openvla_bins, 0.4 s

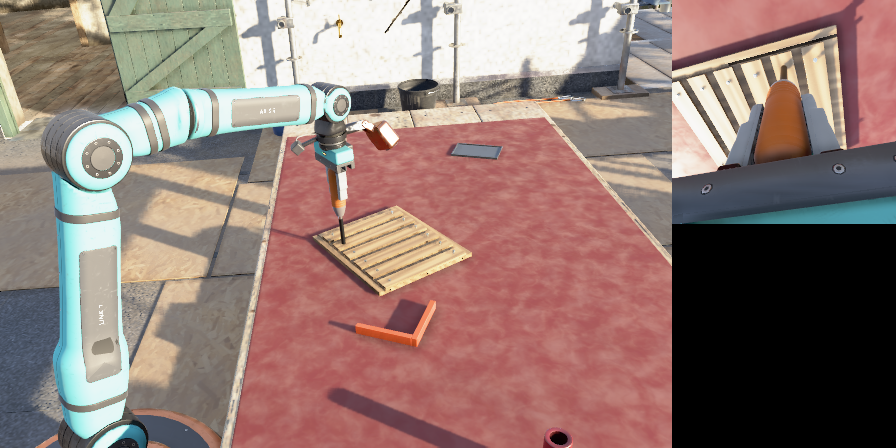R 5 -78 1493, 11 87 48, -48 -37 79, 34. Base. Camera 832, -8 -87 -49

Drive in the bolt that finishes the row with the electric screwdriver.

128 128 128 128 128 128 57 128 128 128
